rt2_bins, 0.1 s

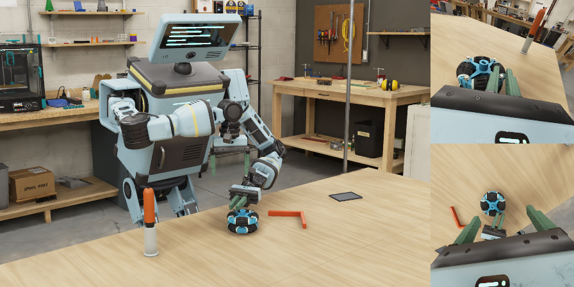R 483 -73 224, 0 0 -100, -50 -86 0, 100. L 428 -9 72, 46 -87 -17, -88 -47 0, 14. Base. Camera 1824 -1125 707, -78 58 -22, 60 80 -1

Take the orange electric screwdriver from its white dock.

0 128 128 128 128 128 128 24 128 128 128 128 128 128 222 128 128 128
